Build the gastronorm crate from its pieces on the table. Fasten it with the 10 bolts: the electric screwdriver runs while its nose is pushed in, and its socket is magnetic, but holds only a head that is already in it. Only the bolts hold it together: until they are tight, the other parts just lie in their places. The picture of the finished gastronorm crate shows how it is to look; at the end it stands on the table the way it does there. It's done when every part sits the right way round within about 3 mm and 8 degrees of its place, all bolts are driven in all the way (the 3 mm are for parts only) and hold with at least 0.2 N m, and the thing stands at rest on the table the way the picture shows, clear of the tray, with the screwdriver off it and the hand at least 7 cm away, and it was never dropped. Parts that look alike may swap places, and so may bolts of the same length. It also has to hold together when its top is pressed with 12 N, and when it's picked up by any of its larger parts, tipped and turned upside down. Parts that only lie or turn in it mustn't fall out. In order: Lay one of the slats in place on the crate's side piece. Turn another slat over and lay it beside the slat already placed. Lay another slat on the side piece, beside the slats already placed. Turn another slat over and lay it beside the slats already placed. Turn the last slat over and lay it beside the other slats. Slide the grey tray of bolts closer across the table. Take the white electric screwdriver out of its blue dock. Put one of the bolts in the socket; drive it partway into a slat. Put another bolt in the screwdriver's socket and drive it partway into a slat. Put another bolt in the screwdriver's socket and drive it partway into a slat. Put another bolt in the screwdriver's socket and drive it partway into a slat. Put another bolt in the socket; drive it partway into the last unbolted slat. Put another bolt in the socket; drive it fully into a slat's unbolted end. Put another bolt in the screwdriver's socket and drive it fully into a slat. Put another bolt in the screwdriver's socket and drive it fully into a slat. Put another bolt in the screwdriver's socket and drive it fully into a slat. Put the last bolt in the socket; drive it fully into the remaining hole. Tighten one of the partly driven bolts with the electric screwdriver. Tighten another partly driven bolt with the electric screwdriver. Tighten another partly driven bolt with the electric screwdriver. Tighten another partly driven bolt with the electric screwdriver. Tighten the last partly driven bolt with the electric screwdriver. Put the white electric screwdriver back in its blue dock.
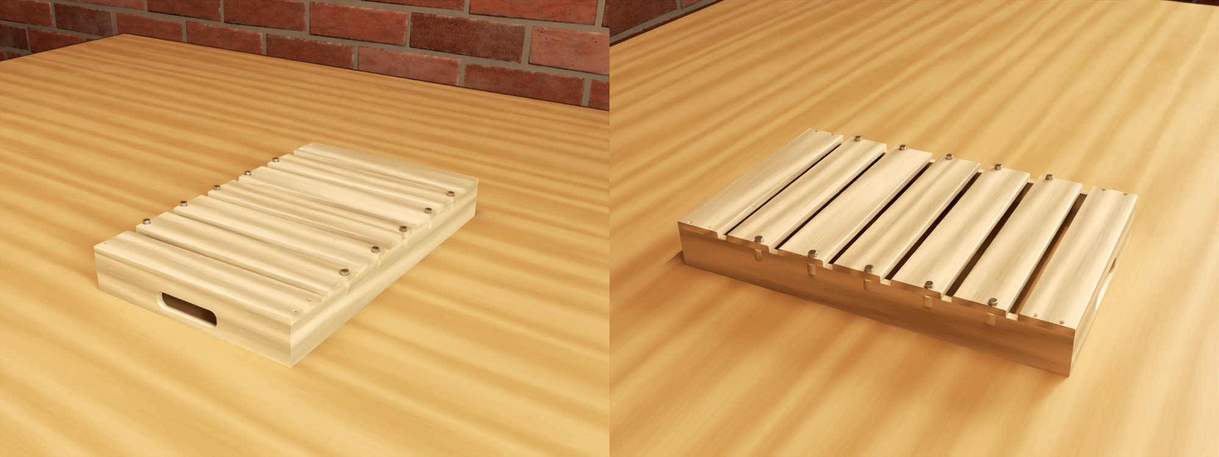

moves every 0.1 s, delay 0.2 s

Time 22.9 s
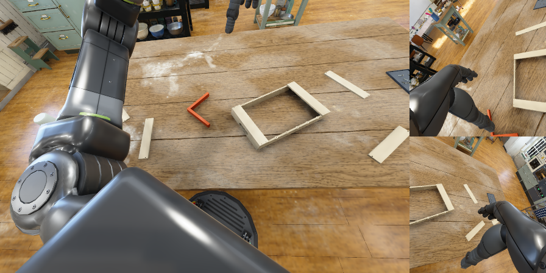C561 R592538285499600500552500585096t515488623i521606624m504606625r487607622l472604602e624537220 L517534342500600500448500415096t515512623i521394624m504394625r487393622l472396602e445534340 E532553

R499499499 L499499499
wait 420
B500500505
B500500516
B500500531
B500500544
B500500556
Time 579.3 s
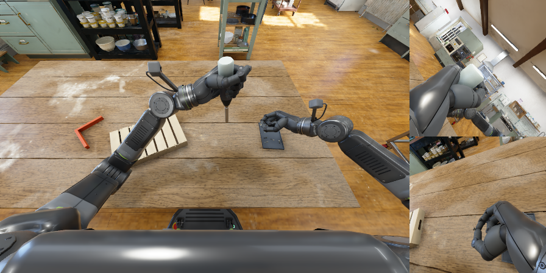C558 R556612333416553496508521598000t518541605i519553607m507545563r490543556l478542551e631582241 L531545316583477450454522414000t536437603i520465571m505466571r491471567l479472566e428611286 E500553

R487491488503494519500 L527480493498500493500
R488492489503494519500 L517487495499499495500r499486488e518497506
R488493488502494519500 L508493498499499498500
R488493487503494519500 Lm500489484
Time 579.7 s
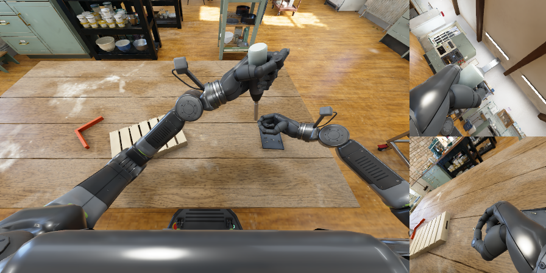C558 R551607329405530490495517598000t518541605i519553607m507545563r490543556l478542551e626591236 L543537313580466450456524413000t536437603i520465571m505466571r491470567l479472566e438608291 E500553

R488494487503494519500
R489495487503494519500
R489495487503494519500 L499499500
R490494488503495518500
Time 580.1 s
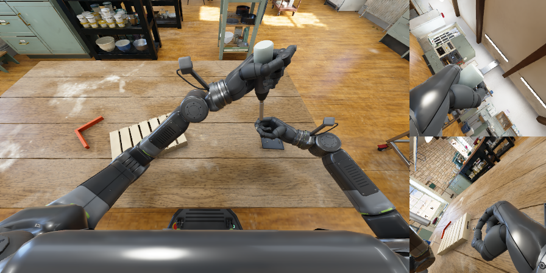C558 R547604323402504483483510598000t518541605i519553607m507545563r490543556l478542551e616605232 L544536313580465451457524413000t536437603i520465571m505466571r491470567l479472566e439608291 E500553

R491493490502495516500
R493492491501496513500 Lr498486487
R495491494501497508500t501505498
R496492496501498504500
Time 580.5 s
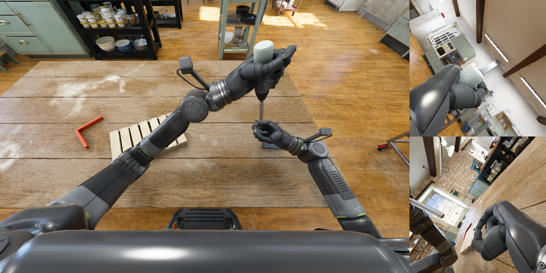C558 R544601319404482476476502597000t518541605i519553607m507545563r490543556l478542551e606613230 L544536313580465451457524413000t536437603i520465571m505466571r491470567l479472566e439608291 E500553

hold
hold
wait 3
Lm501489484
hold
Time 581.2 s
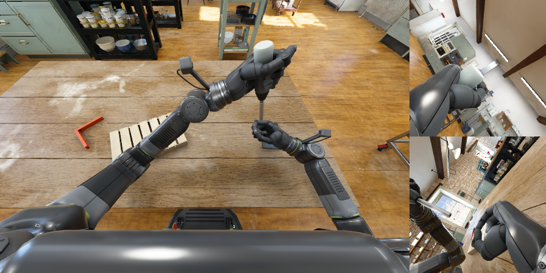C558 R543599318406479475474500597000t518541606i519554607m507545563r490543556l478542551e605614230 L544536313580465451457524413000t535437603i519465571m505466571r491471566l478472566e439608291 E500553

hold
hold
Lm500489484
hold
hold
hold
Li501490483
Lr499486488
hold
Lm499489484
Lr498486488
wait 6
Ll498488481
hold
Li502490483m500489485
R499499500500501500500
R499499500500504500500 L501500499501500501500l499488481
R499499499500505500500 L504503499501500503500
R499499499500504500500 L508506498501499506500
L512508497501499509500
L516509497502499511500
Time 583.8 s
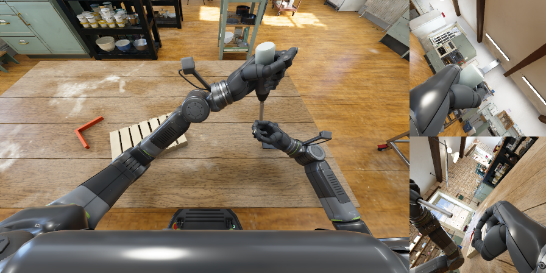C558 R543599318404479480479500598000t518541606i519554607m507545563r490543556l478542551e605615227 L546538313581468451456523413000t535437603i520465571m505466571r491471566l478472566e440608292 E500553

L517509497502499512500
L517510497502498512500l500487481
L516510497502498511500m501489484
L513511497502499510500r498486489
